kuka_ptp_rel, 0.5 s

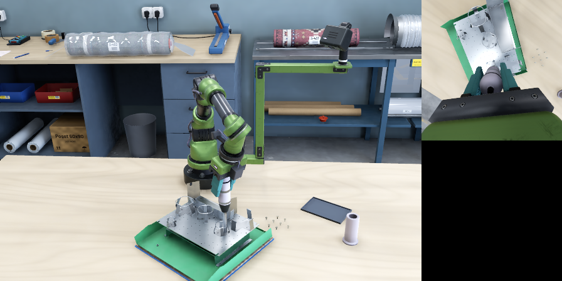R joints -12 36 12 64 -56 122 -65, 435 117 225, -23 -23 -95, -71 70 0, 38. Camera 1553 246 907, -90 -13 -42, -12 99 -4

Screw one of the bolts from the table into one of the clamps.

PTP_REL {A1 0.00, A2 0.02, A3 0.01, A4 0.02, A5 0.03, A6 -0.05, A7 0.04}
GRIP(28.3)
